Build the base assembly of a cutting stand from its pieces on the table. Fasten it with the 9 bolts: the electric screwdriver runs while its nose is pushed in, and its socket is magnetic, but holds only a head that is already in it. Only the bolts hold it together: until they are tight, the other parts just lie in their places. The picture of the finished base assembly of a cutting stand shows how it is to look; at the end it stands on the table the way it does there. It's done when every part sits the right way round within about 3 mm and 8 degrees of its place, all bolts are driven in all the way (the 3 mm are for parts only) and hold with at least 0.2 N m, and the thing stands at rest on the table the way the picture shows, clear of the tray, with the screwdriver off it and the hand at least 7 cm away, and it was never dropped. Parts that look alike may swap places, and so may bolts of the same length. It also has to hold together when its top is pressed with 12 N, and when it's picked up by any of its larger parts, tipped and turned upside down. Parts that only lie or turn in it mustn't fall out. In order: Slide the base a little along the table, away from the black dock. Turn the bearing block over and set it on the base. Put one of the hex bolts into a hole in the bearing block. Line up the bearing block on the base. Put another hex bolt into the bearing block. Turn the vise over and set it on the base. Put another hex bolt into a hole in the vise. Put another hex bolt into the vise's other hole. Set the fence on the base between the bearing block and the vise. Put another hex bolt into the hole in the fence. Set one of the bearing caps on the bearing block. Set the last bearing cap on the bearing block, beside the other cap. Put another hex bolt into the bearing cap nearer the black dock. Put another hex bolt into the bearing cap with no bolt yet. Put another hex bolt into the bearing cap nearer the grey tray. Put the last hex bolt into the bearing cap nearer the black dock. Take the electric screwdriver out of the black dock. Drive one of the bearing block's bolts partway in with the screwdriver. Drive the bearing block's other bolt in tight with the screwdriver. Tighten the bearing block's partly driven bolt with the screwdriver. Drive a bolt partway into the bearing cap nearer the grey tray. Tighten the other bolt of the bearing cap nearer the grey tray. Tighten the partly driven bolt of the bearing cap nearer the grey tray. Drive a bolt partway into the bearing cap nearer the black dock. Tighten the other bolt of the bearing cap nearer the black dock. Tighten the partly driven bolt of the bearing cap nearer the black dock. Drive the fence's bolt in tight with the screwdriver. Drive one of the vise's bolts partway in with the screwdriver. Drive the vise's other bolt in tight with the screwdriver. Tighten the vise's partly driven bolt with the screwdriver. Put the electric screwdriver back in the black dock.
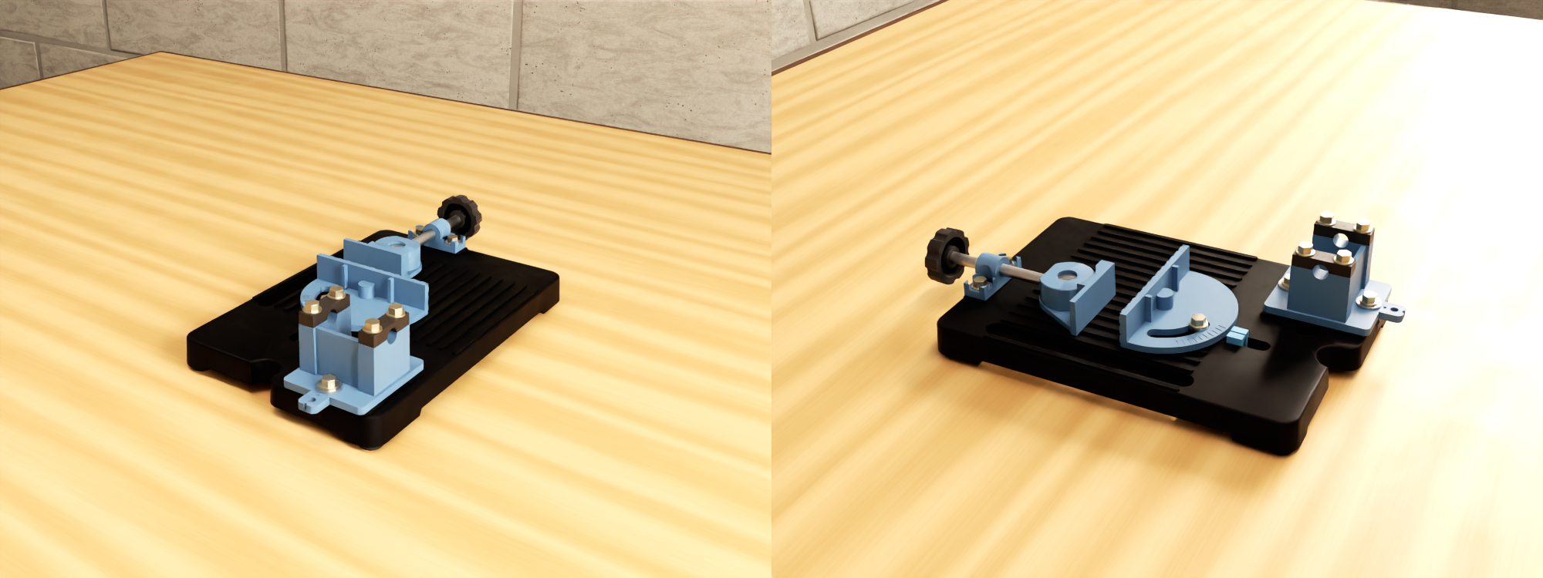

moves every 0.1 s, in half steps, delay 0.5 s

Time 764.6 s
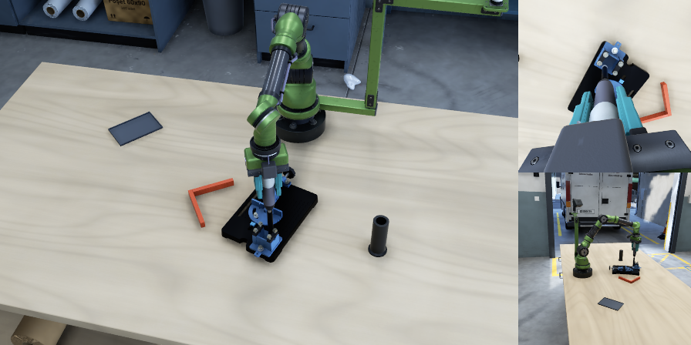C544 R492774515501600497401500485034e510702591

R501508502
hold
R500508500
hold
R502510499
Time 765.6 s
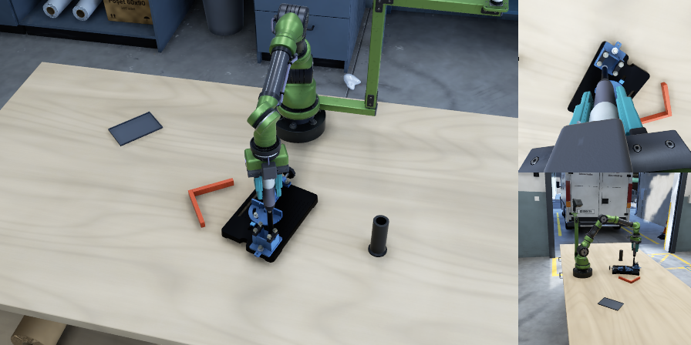C544 R492774515500600497401500485034e510702591

hold
hold
hold
R500508500
hold
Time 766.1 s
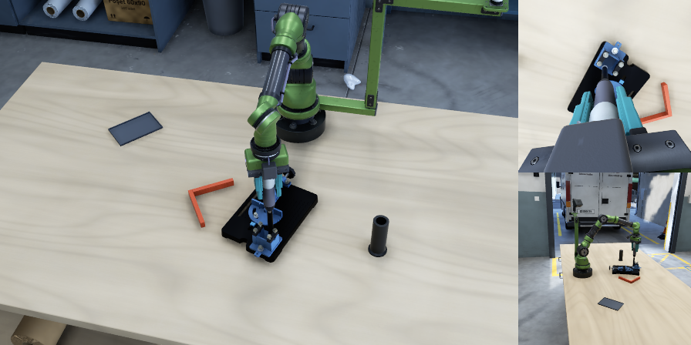C544 R492775515500600496401500485034e510702591

hold
hold
hold
hold
hold
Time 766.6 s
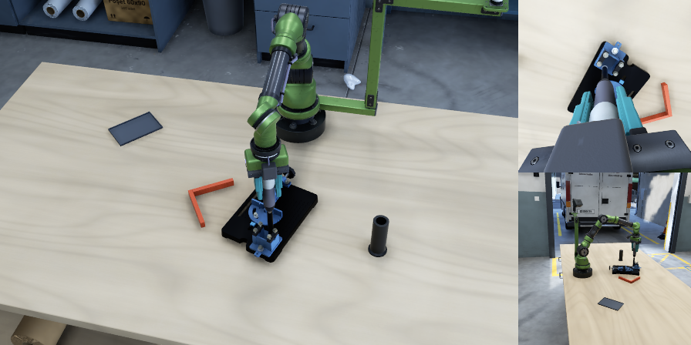C544 R492775515500600496401500485034e510702591

Re488500503
hold
hold
hold
hold
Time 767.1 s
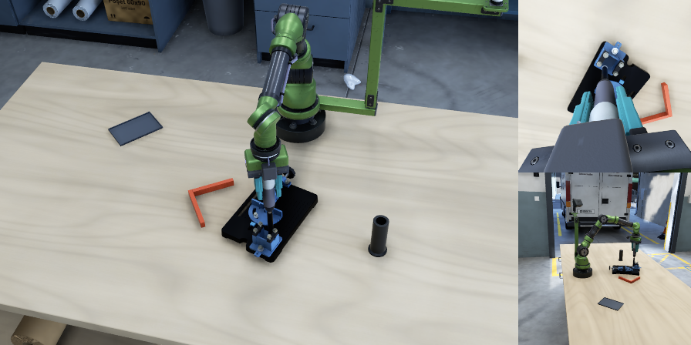C544 R492775515500600496401500485034e510702591

hold
hold
hold
hold
hold
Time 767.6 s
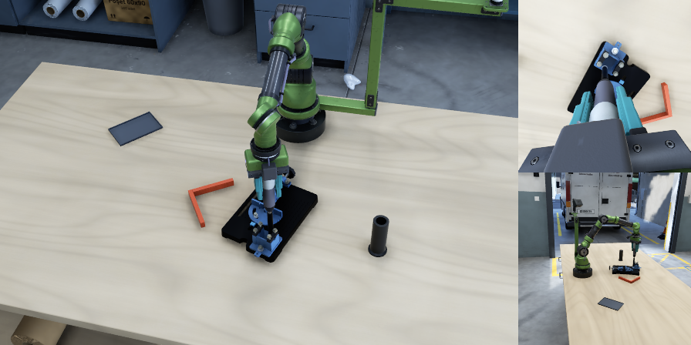C544 R492775515500600496401500485034e509702591

hold
hold
hold
hold
hold
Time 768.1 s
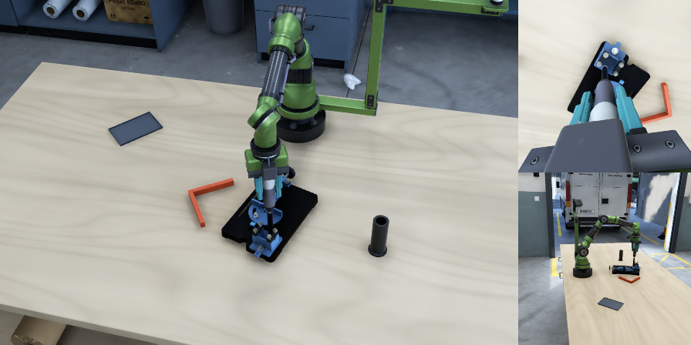C544 R492775515500600496401500485034e509702591

hold
hold
hold
hold
hold
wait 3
